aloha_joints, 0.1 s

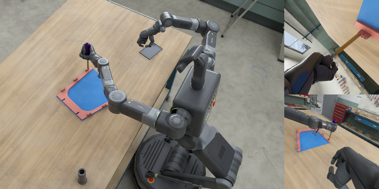R joints 86 79 -62 115 101 -63 21, 450 -277 192, -13 33 -94, 94 35 0, 0, tips 17 36 106, 19 58 108, 7 44 74, -10 40 66, -21 39 60. L joints 92 2 -97 52 0 -26 0, 795 -59 156, 97 22 -10, -21 97 15, 0, tips 36 -63 103, 20 -35 71, 5 -34 71, -9 -30 67, -21 -29 65. Torso joints 190. Base. Camera 1 1078 1631, 17 -57 -80, -89 -43 12
[1.603, 0.036, -1.697, 0.904, 0.004, -0.449, 0.002, 0.00, 0.036, -0.063, 0.103, 0.020, -0.035, 0.071, 0.005, -0.034, 0.071, -0.009, -0.030, 0.067, -0.021, -0.029, 0.065, 1.495, 1.387, -1.088, 2.010, 1.767, -1.107, 0.366, 0.00, 0.017, 0.036, 0.106, 0.019, 0.058, 0.108, 0.007, 0.044, 0.074, -0.010, 0.040, 0.066, -0.021, 0.039, 0.060, 0.190, 0.000, 0.000, 0.000]

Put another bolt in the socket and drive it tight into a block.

[1.571, 0.036, -1.673, 0.898, -0.074, -0.449, 0.029, 0.00, 0.034, -0.065, 0.102, 0.021, -0.044, 0.057, 0.005, -0.043, 0.058, -0.011, -0.041, 0.053, -0.022, -0.039, 0.047, 1.495, 1.388, -1.087, 2.010, 1.767, -1.108, 0.367, 0.01, 0.017, 0.036, 0.106, 0.018, 0.058, 0.108, 0.007, 0.044, 0.074, -0.010, 0.040, 0.066, -0.021, 0.039, 0.059, 0.190, 0.000, 0.000, 0.000]
